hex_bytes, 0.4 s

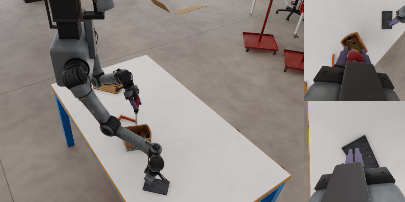R 22 1468 1013, -17 97 14, 52 -3 85, 8. L -61 1196 1386, 37 91 -20, -46 -1 -89, 40. Base. Camera 2277, 2 64 77, 100 -3 0

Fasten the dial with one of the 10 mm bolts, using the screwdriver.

87883683C73F81CC60E80800800800800800800FF1800800800
